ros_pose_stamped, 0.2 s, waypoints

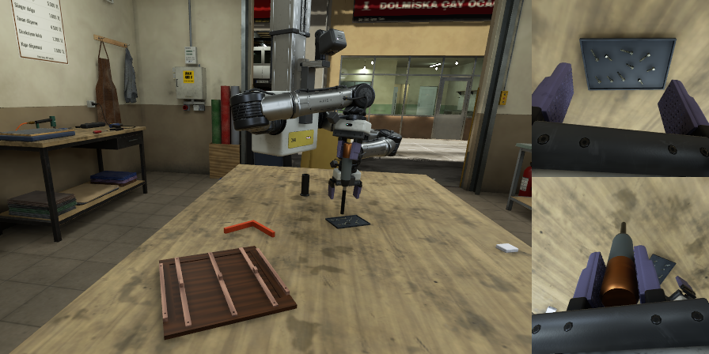R 463 -323 1075, 0 -21 -98, -100 0 0, 30. L 355 -87 871, -10 9 -99, 68 73 0, 94. Base. Camera 848 -1181 1235, -61 75 -25, 77 64 2
right_pose: {position: {x: 0.4627, y: -0.3228, z: 1.0751}, orientation: {x: 0.704, y: -0.702, z: 0.073, w: 0.075}}
right_gripper: {position: 0.0302}
left_pose: {position: {x: 0.3553, y: -0.0869, z: 0.8713}, orientation: {x: -0.364, y: -0.929, z: -0.022, w: 0.063}}
left_gripper: {position: 0.0935}
base: {forward: 0.0000, left: 0.0000, turn_left: 0.000}

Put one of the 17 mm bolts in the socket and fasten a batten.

right_pose: {position: {x: 0.4628, y: -0.3228, z: 1.0760}, orientation: {x: 0.704, y: -0.702, z: 0.073, w: 0.075}}
right_gripper: {position: 0.0002}
left_pose: {position: {x: 0.3549, y: -0.0865, z: 0.8663}, orientation: {x: -0.434, y: -0.899, z: -0.004, w: 0.061}}
left_gripper: {position: 0.0920}
